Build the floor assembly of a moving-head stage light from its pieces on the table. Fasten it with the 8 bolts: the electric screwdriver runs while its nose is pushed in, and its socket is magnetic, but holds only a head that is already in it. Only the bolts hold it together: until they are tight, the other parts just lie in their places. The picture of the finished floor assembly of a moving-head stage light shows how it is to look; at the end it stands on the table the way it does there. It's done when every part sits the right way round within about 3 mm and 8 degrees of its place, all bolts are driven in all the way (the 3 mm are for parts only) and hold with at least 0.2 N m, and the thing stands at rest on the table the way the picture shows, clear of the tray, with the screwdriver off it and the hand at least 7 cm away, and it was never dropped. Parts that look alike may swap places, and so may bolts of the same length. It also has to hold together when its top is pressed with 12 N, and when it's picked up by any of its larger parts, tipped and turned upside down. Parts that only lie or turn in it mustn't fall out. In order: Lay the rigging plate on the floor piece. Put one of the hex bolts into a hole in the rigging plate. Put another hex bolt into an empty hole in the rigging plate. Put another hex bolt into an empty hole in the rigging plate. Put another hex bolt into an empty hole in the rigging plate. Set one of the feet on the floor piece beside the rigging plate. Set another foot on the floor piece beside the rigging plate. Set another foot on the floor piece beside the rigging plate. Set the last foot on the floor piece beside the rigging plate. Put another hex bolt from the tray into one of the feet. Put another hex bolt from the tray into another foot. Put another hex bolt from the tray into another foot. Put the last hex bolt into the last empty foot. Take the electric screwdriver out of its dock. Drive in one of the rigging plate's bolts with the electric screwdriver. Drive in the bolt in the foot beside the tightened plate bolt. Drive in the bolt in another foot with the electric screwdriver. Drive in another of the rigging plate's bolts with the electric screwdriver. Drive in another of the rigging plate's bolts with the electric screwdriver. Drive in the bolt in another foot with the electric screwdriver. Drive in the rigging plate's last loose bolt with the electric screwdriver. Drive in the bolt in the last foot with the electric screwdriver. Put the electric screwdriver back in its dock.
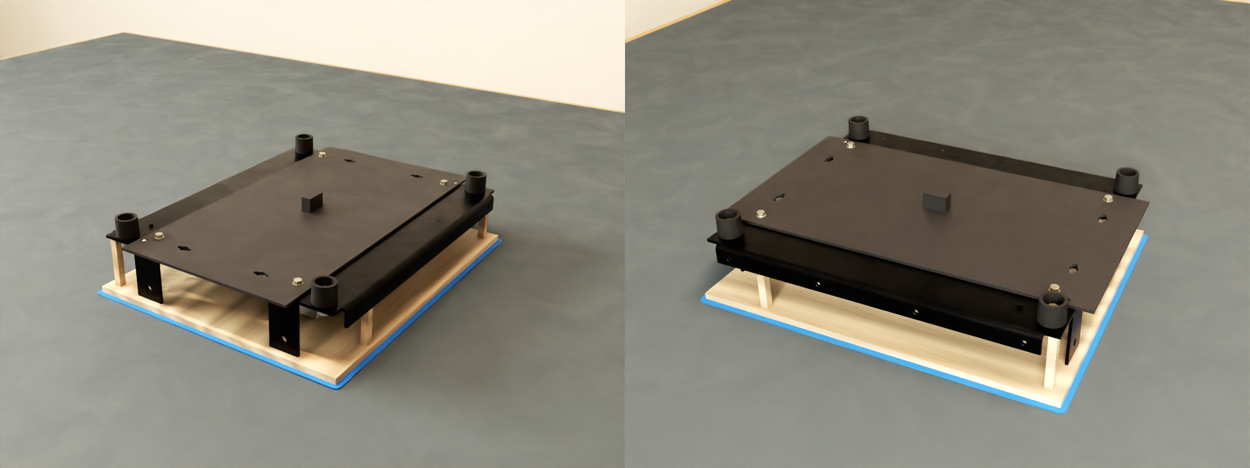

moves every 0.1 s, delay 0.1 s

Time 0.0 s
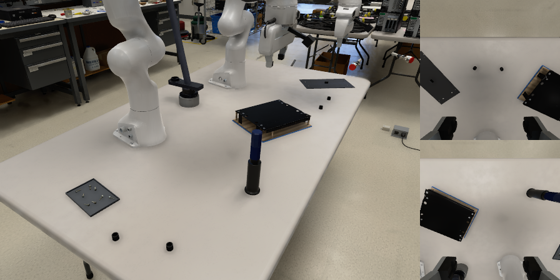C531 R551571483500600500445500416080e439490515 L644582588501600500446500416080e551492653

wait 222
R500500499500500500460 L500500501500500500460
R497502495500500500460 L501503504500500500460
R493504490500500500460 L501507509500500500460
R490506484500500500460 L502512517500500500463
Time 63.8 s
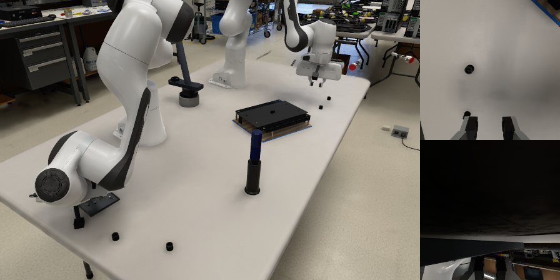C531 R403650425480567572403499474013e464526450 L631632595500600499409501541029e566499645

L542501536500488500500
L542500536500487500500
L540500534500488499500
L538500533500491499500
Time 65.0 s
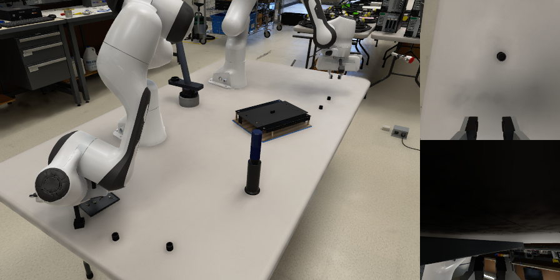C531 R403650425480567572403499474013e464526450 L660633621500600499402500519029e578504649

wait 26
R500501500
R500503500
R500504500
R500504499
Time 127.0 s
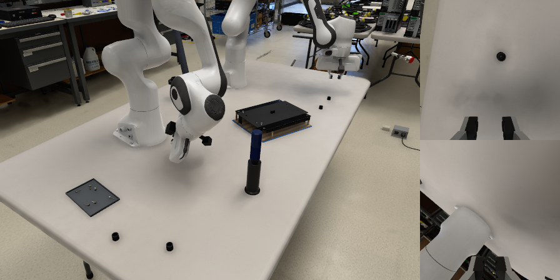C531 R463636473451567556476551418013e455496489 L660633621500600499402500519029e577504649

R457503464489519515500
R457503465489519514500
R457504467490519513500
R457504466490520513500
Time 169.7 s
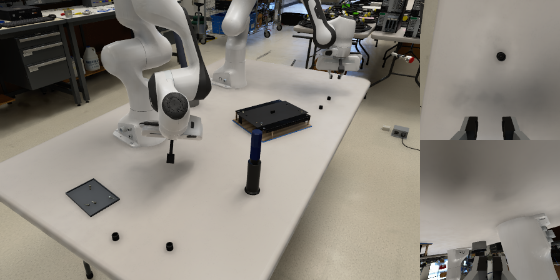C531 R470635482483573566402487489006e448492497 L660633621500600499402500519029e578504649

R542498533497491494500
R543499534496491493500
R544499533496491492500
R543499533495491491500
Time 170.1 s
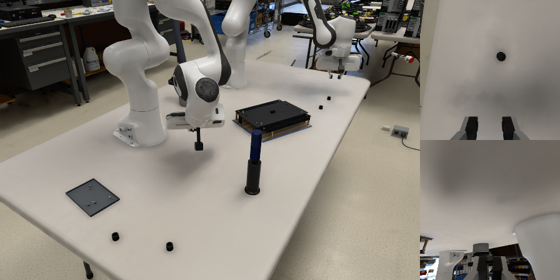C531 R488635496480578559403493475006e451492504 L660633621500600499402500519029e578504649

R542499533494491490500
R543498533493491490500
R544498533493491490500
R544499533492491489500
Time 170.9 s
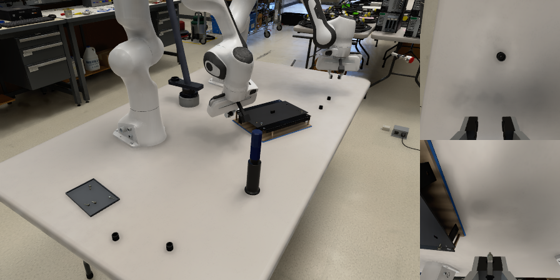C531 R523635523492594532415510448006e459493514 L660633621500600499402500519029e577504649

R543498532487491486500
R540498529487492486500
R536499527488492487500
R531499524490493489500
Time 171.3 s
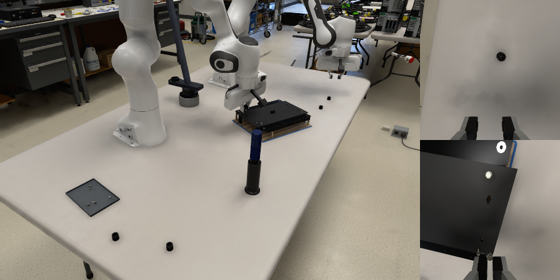C531 R539634535506599513425513435006e466495516 L660633621500600499402500519029e577504649

R528499521491494490500
R527500519490494490500
R527501520489494490500
R528500522488494489500
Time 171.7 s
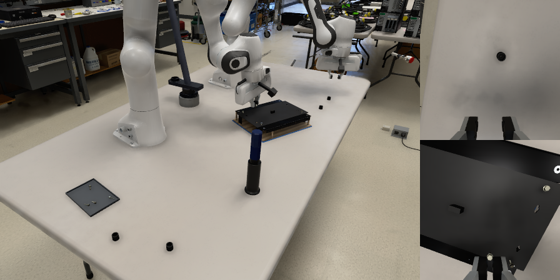C531 R550634544518598499433512427006e472498522 L660633621500600499402500519029e578504649

R532499524486493488500
R536498526484493487500
R539498528483493487500
R541498531485494488500
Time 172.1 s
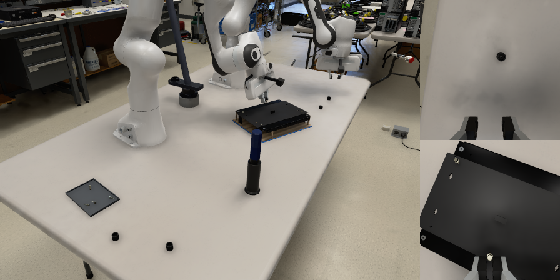C531 R564633555535592481442505419006e476504537 L660633621500600499402500519029e578504649

R539500532487495491500
R532502528491497493500
R524504522495498495500
R517506514498499497500
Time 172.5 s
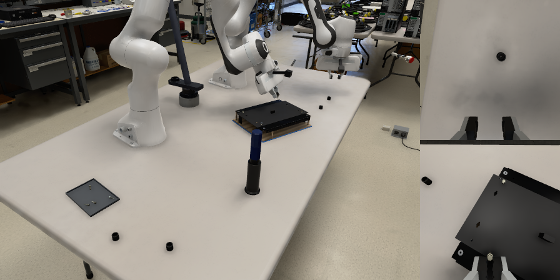C531 R577634566545585471446499416006e480512548 L660633621500600499402500519029e578504649

R512508508499500499500
R508510504
R506510502
R504509500
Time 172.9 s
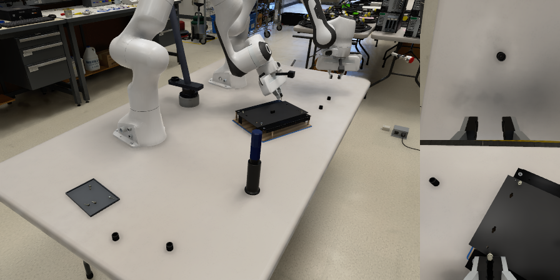C531 R580638569545584470446499416006e483516551 L660633621500600499402500519029e578504649

R502507500
hold
hold
hold
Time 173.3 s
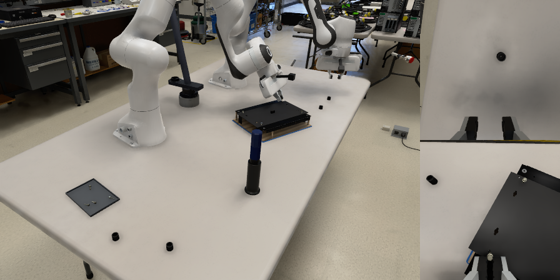C531 R581640569545584470446499416006e484517552 L660633621500600499402500519029e578504649

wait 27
R501501500
hold
R501502499
hold
R500502500
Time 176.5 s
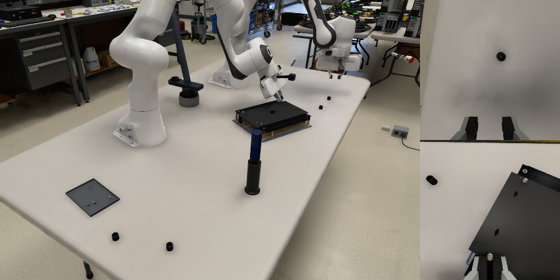C531 R581640569545584470446499416006e485518552 L660633621500600499402500519029e578504649

R500502501
hold
R500501500
R500501500
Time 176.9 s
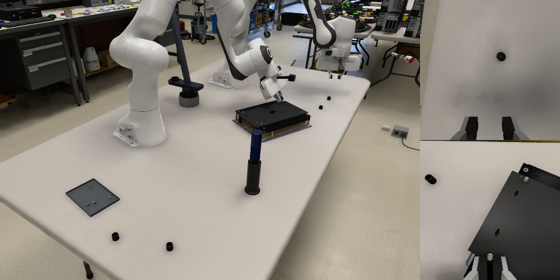C531 R581641569545584470446499416006e485518553 L660633621500600499402500519029e578504649

hold
hold
hold
hold
hold
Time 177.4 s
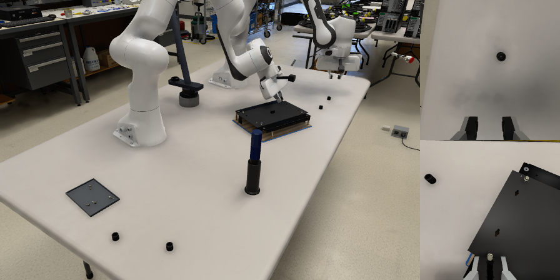C531 R581641569545584470446499416006e485518553 L660633621500600499402500519029e578504649

hold
hold
hold
hold
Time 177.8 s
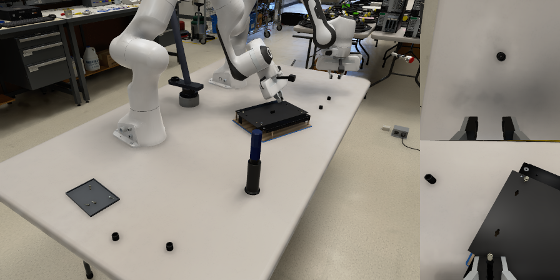C531 R581641569545584470446499416006e485518553 L660633621500600499402500519029e578504649

hold
hold
hold
hold
hold
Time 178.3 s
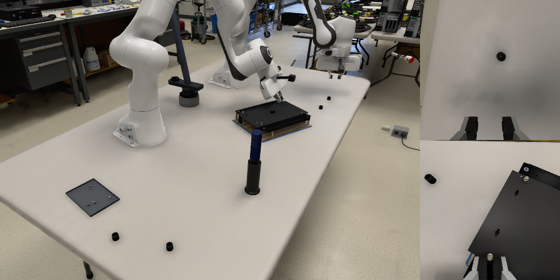C531 R581641569545584470446499416006e485518553 L660633621500600499402500519029e578504649

hold
hold
R500500500500499500514
R500500500500499500507
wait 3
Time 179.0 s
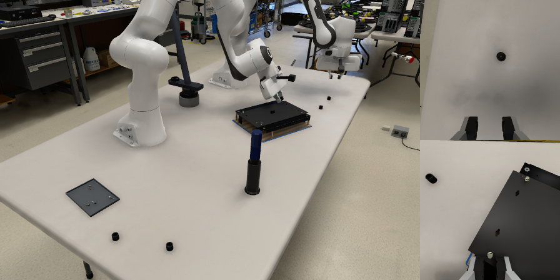C531 R581641569546584470447499415013e485518553 L660633621500600499402500519029e578504649

hold
hold
hold
hold
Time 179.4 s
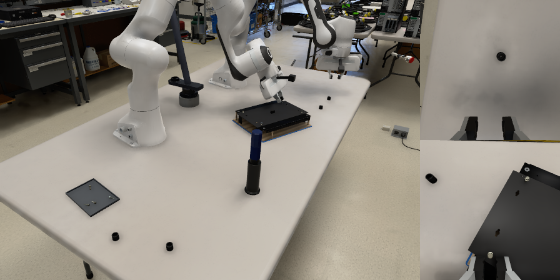C531 R581641569546584470447499415013e485518553 L660633621500600499402500519029e578504649

hold
hold
hold
hold
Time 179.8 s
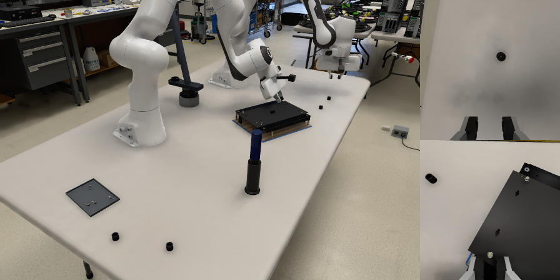C531 R581641569546584470447499415013e485518553 L660633621500600499402500519029e578504649

hold
hold
hold
hold
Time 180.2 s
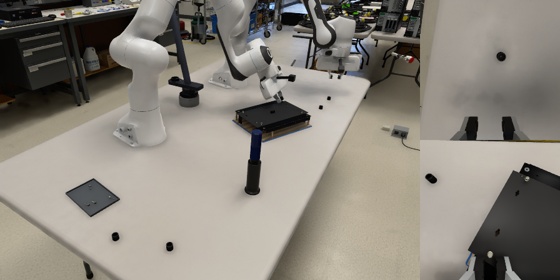C531 R581641569546584470447499415013e485518553 L660633621500600499402500519029e578504649

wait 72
R500495499
R500488498
R502483493
R504484485500501500516
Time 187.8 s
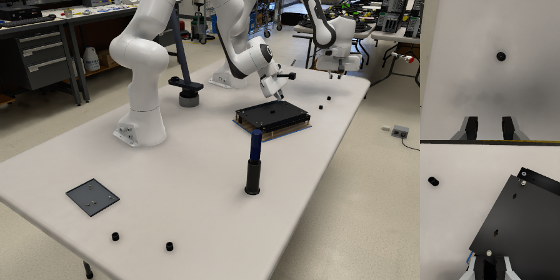C531 R581637568546584470447499415013e484516550 L660633621500600499402500519029e578504649

R507486473
R508490464501501500500
R510493456502501501500
R510496451502502501500
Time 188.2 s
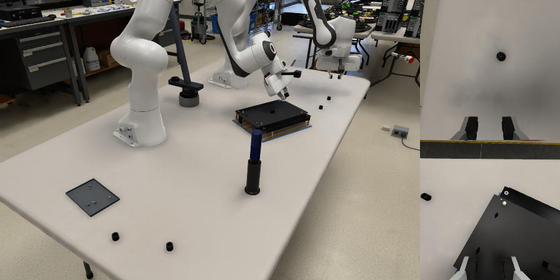C531 R585632554545584471446500416029e484512544 L660633621500600499402500519029e578504649

R510498447503503501500
R508500445504504502500
R507500444504504502500
R507500445504504502500
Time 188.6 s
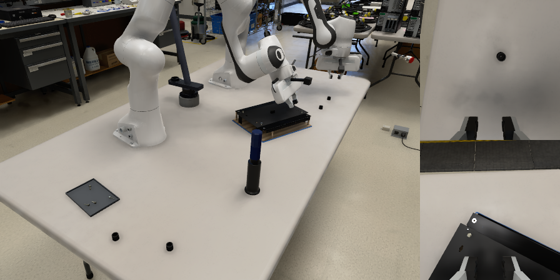C531 R588632531542587473442503419029e488511534 L660633621500600499402500519029e577504649

R506499446504504502500
R504499445504505502500
R502499445504504502500
R502500444504504502500
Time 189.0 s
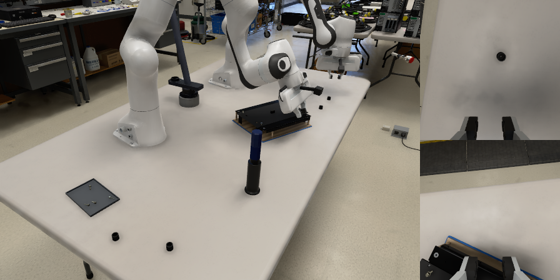C531 R589632508538589476437505423029e491510521 L660633621500600499402500519029e577504649

R501501443504505502500
R499502445504505502500
R497501444504504502500
R496500444504504502500
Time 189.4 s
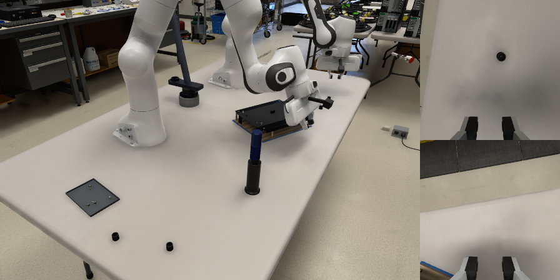C531 R589632485533592479432508427029e492511507 L660633621500600499402500519029e577504649

R494500444503505502500
R493501445503505502500
R491502445504505502500
R489502444504505502500
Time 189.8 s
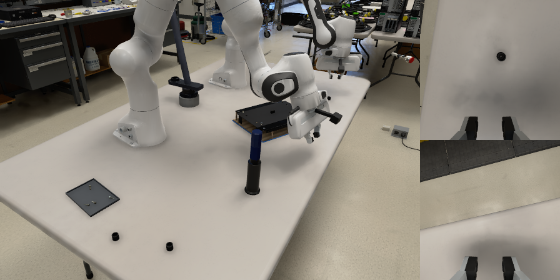C531 R586633462529594481427509432029e490512493 L660633621500600499402500519029e577504649

R488500446503504502500
R487499448503504503500
R485500449504505503500
R483500449504505502500
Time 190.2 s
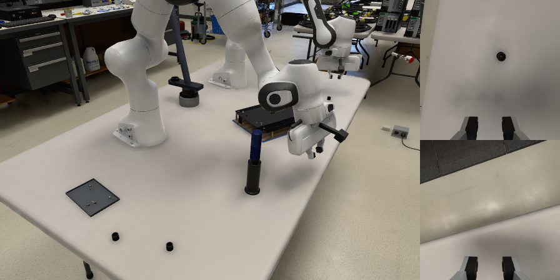C531 R580633440524596484423509437029e486514481 L660633621500600499402500519029e578504649

R481499449503505502500
R480497449503505503500
R478498450503505503500
R476500450503505502500
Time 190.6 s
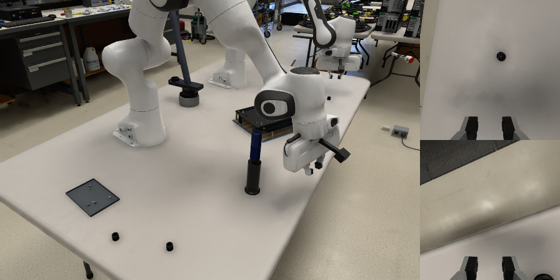C531 R572632418519597488418509443029e481516472 L660633621500600499402500519029e578504649

R473502452503505502500e487506479
R467503454502505503500
R461502457502505503500
R459501462503505503500
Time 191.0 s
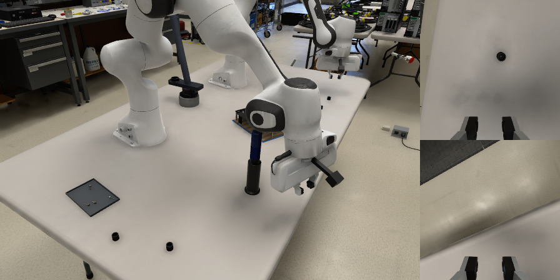C531 R558633399515598490414508449029e476518465 L660633621500600499402500519029e578504649

R455500466503505503500
R454500471502505503500
R451500475502505503500
R450501479503505503500
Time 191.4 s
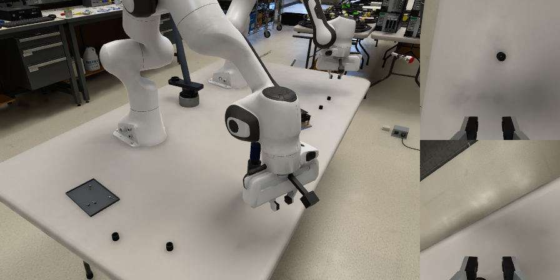C531 R539633387510599493410506456029e468517461 L660633621500600499402500519029e578504649

R448501481503505503500
R448502485503505503500
R447503488502505503500e480494497
R446505491502505503500
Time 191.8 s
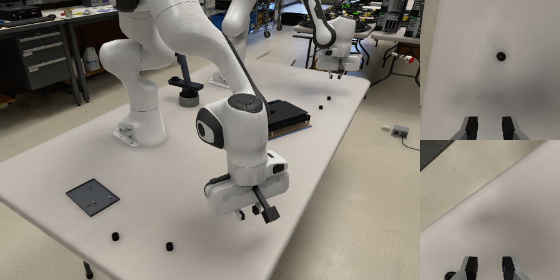C531 R517634381506600496407504463029e460514460 L660633621500600499402500519029e578504649

R445507492502504503500
R446509492502504503500
R446512492502504503500
R448513493502503503500
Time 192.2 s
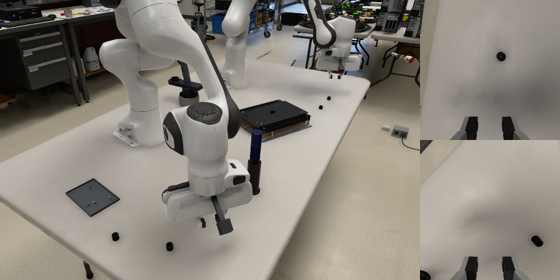C531 R494638377502600499405502468029e454512459 L660633621500600499402500519029e578504649

R454515495501502502500
R462517498501502501500
R472518500
R480517500500501501500
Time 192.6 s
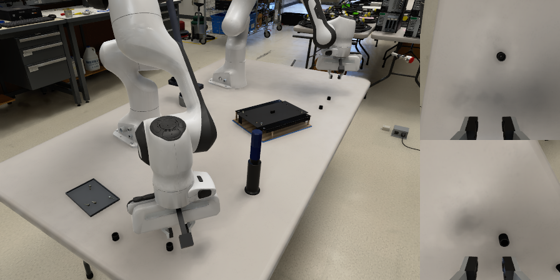C531 R477645376500600501404501471029e449514456 L660633621500600499402500519029e578504649

R489515499
R495515500
R498511500
hold
